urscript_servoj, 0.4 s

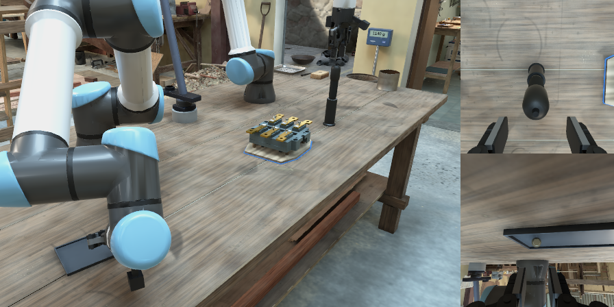R joints -37 45 75 61 100 -7, 505 -646 58, -78 35 -52, -41 -91 0, 22. L joints -7 -13 112 99 90 -7, 463 331 278, 0 0 -100, 0 -100 0, 56. Camera 1072 -979 520, -59 69 -42, 76 65 1
servoj([-0.6465, 0.7875, 1.3022, 1.0676, 1.7537, -0.1167]) # right
rq_move(190) # right
servoj([-0.1160, -0.2315, 1.9529, 1.7232, 1.5712, -0.1152]) # left
rq_move(86) # left

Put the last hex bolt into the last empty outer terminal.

servoj([-0.6520, 0.7858, 1.3169, 1.0802, 1.7441, -0.1103]) # right
rq_move(208) # right
